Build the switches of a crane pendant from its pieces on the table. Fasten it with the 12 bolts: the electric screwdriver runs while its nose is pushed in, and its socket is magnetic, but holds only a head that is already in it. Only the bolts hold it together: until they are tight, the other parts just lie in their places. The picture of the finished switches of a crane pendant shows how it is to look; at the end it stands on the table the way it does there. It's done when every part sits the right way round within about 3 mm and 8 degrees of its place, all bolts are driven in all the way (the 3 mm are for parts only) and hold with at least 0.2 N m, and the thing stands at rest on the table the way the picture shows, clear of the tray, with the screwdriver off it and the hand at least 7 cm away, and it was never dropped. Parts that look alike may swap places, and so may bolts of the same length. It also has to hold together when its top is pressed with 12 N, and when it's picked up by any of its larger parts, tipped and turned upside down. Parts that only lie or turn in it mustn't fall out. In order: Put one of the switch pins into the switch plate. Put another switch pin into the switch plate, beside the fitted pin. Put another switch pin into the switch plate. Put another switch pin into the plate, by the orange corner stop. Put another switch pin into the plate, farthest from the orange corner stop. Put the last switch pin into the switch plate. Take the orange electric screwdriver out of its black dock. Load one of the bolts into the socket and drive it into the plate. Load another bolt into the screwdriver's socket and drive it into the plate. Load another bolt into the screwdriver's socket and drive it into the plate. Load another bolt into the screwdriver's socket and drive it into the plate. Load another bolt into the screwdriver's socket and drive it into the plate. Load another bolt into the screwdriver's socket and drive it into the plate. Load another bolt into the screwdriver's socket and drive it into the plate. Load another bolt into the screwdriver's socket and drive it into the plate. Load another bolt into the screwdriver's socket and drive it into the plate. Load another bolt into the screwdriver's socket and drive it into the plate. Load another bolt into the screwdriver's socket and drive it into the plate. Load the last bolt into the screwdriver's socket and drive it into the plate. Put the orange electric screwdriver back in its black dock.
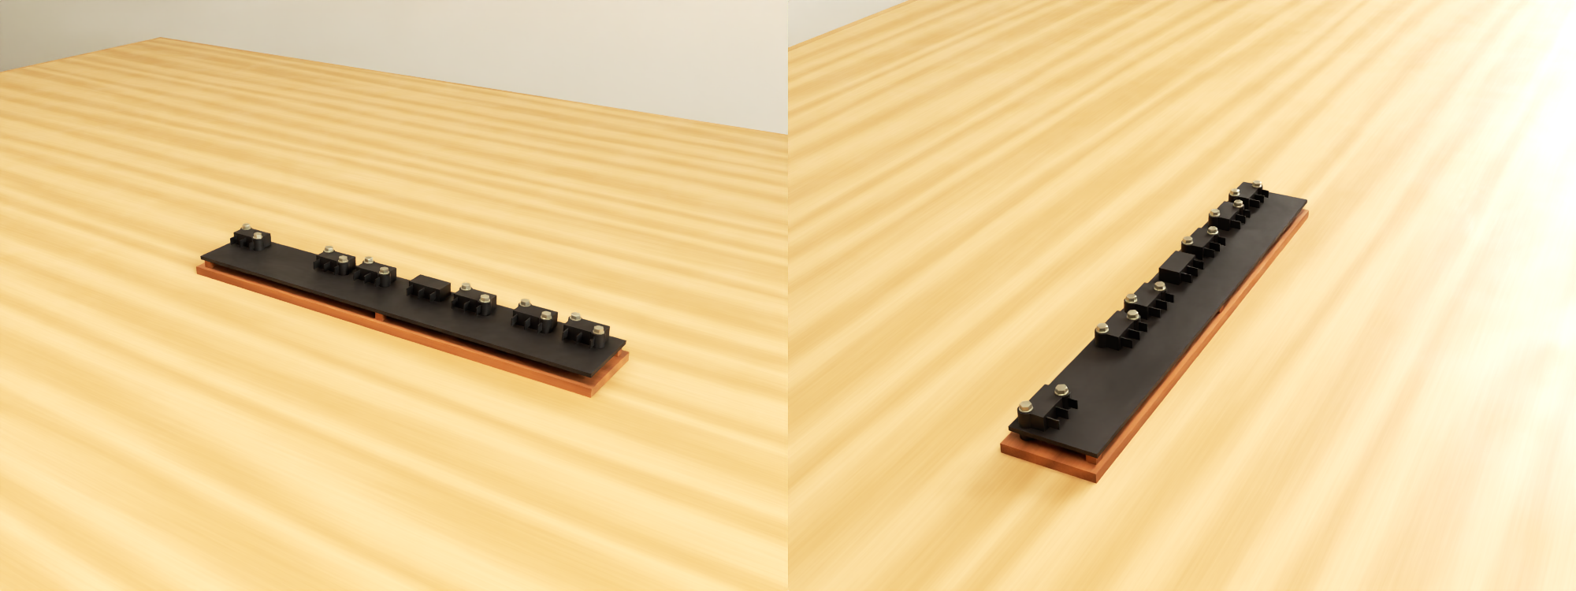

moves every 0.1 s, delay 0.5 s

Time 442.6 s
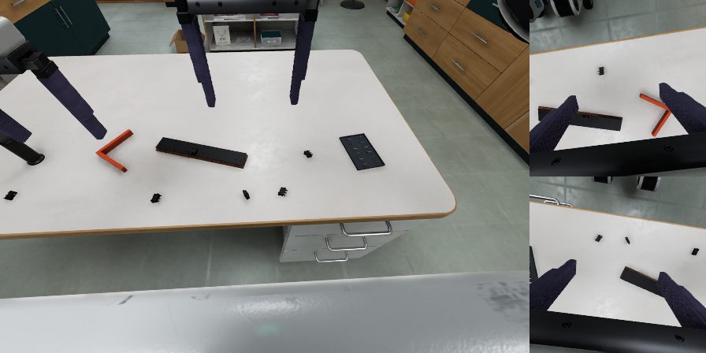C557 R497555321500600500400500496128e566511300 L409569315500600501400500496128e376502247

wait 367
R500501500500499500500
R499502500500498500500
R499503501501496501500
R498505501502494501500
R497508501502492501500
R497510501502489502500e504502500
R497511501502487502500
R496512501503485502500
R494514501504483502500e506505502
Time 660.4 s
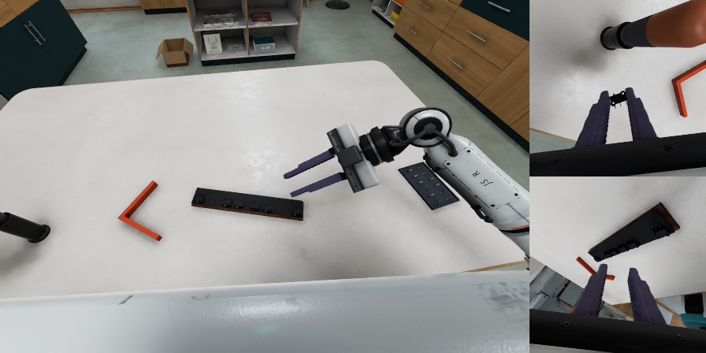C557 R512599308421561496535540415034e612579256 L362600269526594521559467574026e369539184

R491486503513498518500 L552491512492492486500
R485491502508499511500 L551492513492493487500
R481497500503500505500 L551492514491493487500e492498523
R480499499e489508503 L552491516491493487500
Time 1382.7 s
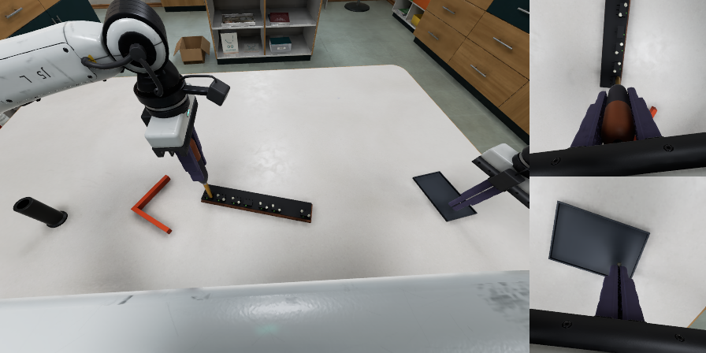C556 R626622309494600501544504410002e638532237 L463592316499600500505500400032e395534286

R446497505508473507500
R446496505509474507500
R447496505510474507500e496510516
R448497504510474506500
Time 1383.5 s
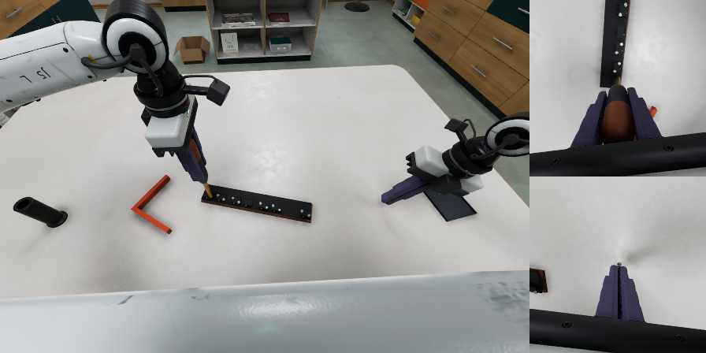C556 R579620312471595506592530474002e637539244 L463592316499600500505500400032e395534286

R446497505514476506500 Le499498499
R447497505515476506500e484518524
R447497504516477505500 Le499498500
R448496503516478505500
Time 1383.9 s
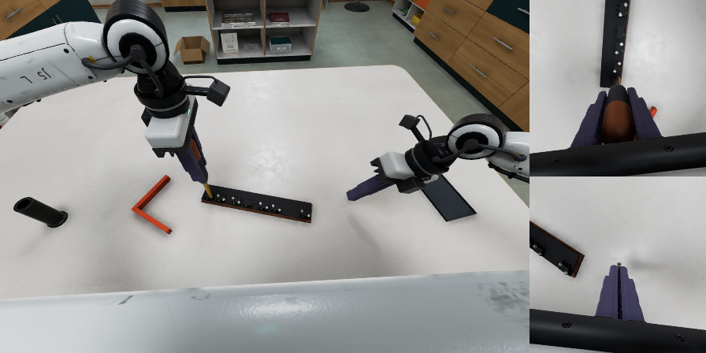C556 R558619314461592508592538512002e634545253 L463593316499600500505500400032e395534286

R449495503517478505500
R448497503518478505500
R447498503518479505500
R448498504518480504500e472514521
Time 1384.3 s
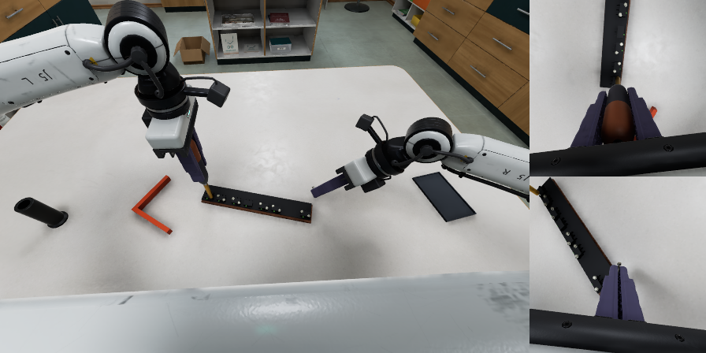C556 R529620312449585511574537557002e625554259 L460595312500600500504500400032e392536283

R451498505518482504500
R459502505514487503500
R470510504509492502500
R481515503504496501500
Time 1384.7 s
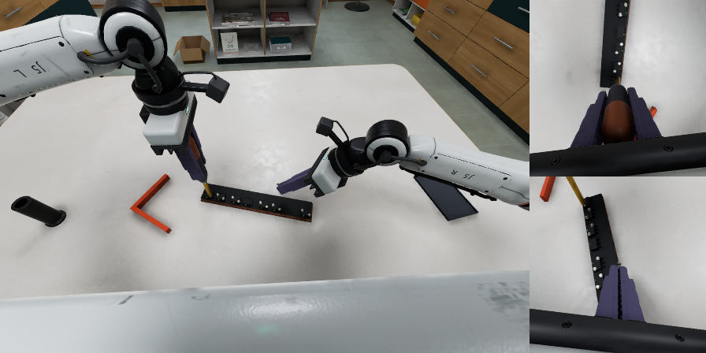C556 R508614318439578513546522586002e618561274 L463591316499600500505500400032e395532286

R488518502
R492516502
R495513501
R497509501
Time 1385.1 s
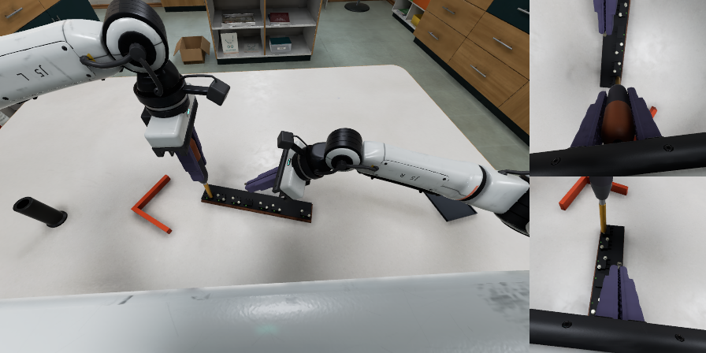C556 R488616320432572514523502597002e606568283 L463592316500600500505500400032e395533286

R497507501
R499507501
R500508500
hold
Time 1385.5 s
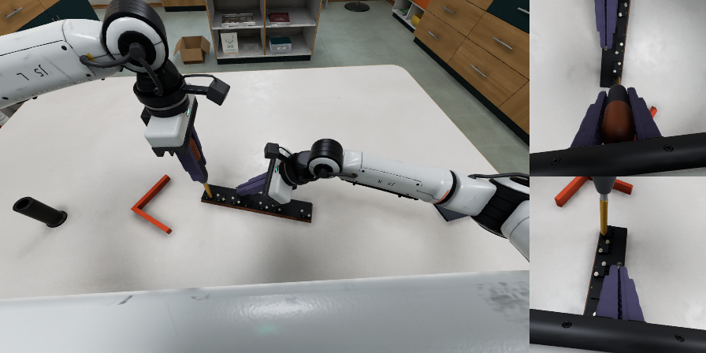C556 R483623321431571514521501598002e600572284 L463592316500600500505500400032e395533286

hold
hold
hold
hold
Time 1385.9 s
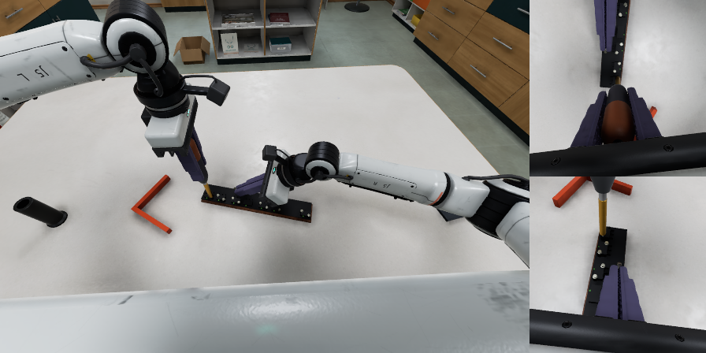C556 R481624321430570515521500598002e599574284 L463592316499600500505500400032e395533286

hold
L500502500
L500504500
L500505500
L500505501
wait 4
Le499508499
